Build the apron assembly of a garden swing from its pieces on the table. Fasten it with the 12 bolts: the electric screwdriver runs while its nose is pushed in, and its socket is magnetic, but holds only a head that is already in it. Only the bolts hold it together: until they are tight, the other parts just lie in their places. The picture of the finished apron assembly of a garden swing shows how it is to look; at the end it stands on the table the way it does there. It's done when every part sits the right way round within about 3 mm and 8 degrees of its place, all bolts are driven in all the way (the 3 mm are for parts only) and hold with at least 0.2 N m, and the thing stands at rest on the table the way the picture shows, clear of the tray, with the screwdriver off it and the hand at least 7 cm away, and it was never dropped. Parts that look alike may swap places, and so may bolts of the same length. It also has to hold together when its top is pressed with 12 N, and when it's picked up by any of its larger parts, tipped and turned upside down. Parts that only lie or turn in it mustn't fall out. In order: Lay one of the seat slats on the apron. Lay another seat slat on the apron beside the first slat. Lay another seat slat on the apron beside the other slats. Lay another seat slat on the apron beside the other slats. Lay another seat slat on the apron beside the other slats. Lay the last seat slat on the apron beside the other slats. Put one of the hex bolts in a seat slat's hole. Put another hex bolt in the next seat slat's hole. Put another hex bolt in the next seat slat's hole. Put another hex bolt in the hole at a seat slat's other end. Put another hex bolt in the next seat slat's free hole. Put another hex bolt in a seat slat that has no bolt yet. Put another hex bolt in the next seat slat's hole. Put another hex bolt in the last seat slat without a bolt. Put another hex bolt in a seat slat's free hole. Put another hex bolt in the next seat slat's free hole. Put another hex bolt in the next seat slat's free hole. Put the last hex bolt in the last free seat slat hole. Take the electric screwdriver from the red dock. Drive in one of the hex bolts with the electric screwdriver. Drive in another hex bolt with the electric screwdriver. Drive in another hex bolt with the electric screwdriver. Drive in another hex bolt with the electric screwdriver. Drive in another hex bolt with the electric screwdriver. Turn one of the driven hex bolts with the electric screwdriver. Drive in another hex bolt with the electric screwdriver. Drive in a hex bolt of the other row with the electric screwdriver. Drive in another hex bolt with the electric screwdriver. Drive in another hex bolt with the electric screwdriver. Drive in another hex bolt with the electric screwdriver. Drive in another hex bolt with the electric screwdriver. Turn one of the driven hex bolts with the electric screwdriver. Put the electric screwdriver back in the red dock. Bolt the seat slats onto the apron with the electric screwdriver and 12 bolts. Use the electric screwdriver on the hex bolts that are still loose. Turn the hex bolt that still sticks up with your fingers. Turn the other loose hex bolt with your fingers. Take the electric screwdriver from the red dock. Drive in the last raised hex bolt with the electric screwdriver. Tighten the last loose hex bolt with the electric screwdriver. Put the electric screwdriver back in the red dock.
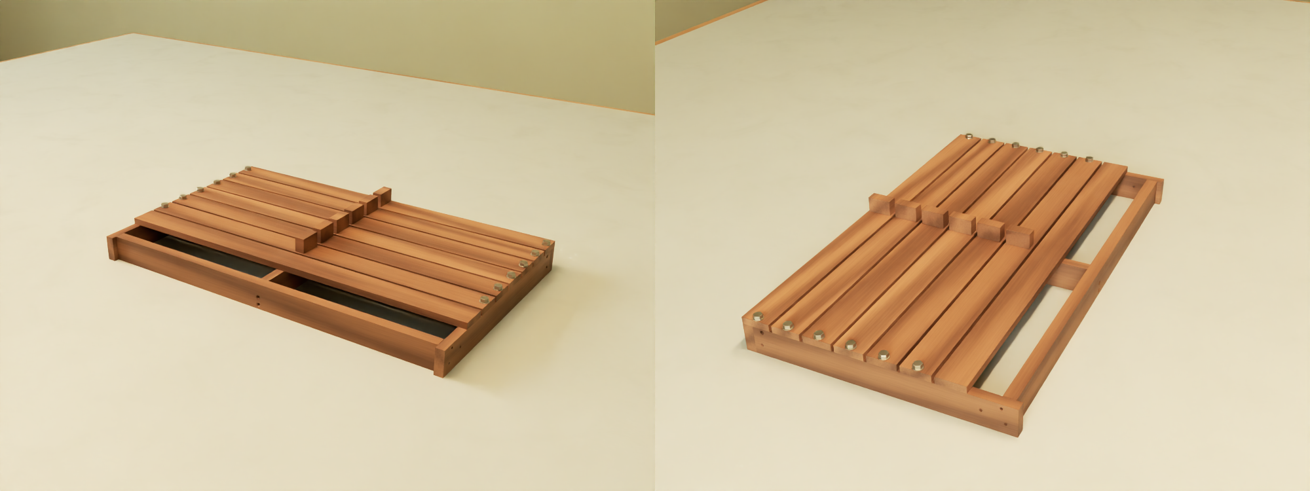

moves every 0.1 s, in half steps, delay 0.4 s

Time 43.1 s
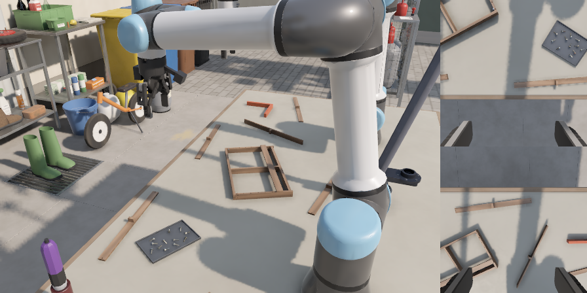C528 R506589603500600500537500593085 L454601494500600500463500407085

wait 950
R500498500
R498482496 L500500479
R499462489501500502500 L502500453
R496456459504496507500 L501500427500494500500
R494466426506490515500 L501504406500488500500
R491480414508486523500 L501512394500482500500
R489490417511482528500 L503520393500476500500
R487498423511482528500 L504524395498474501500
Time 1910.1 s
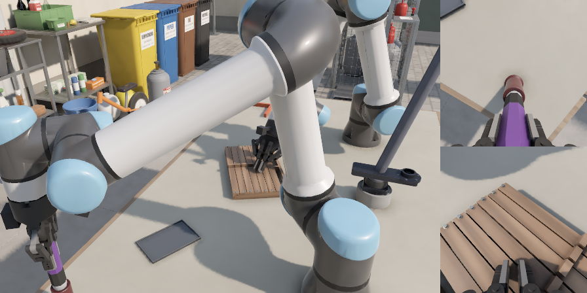C528 R531662518459578454425500566010 L417632384500600500521500402027

hold
hold
hold
hold
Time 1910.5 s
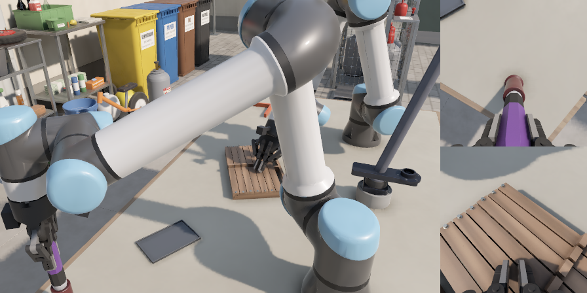C528 R531662518459578454425500566010 L417632384500600500521500402027

hold
hold
hold
hold
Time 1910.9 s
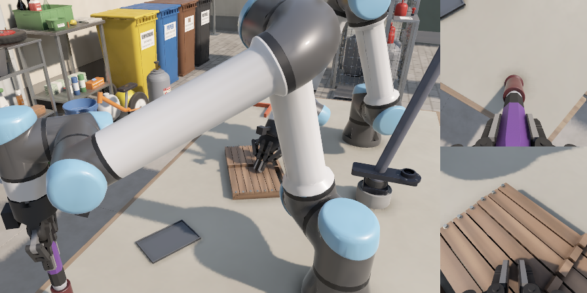C528 R531662518459578454425500566010 L417632384500600500521500402027

hold
hold
hold
hold
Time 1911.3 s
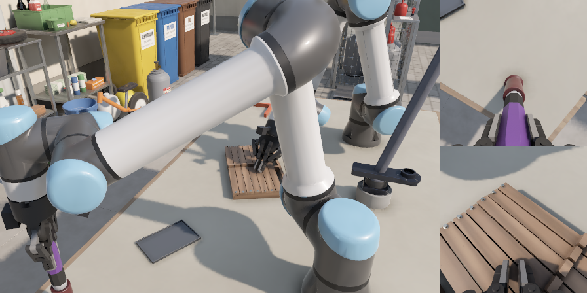C528 R531662518459578454425500566010 L417632384500600500521500402027

hold
hold
hold
hold
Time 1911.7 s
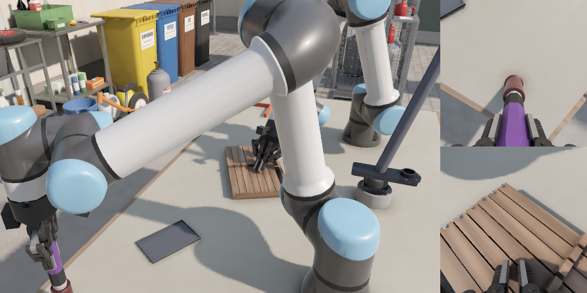C528 R531662518459578454425500566010 L417632384500600500521500402027

hold
hold
hold
hold
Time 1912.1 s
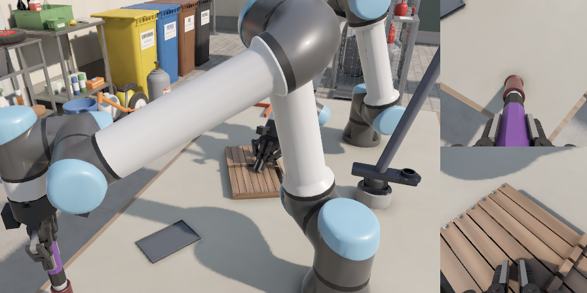C528 R531662518459578454425500566010 L417632384500600500521500402027

hold
hold
hold
hold
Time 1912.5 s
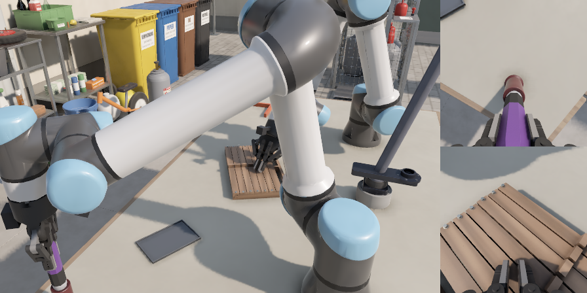C528 R531662518459578454425500566010 L417632384500600500521500402027

hold
hold
hold
hold
